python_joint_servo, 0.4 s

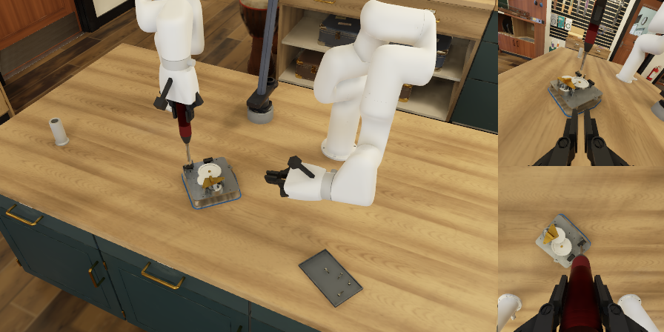R joints 26 -7 11 117 1 69 36, 412 -62 1030, 0 0 -100, 0 -100 0, 36. L joints -43 20 23 141 64 80 -142, 404 222 878, 1 -98 -19, -96 -7 27, 8. Camera 1240 533 1739, -67 -31 -68, -43 90 0
right.servo_j([0.453, -0.117, 0.187, 2.045, 0.025, 1.210, 0.628])
right.gripper.move(0.036)
left.servo_j([-0.751, 0.347, 0.393, 2.465, 1.111, 1.401, -2.485])
left.gripper.move(0.008)

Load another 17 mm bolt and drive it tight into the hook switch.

right.servo_j([0.453, -0.114, 0.187, 2.057, 0.025, 1.196, 0.629])
right.gripper.move(0.020)
left.gripper.move(0.009)
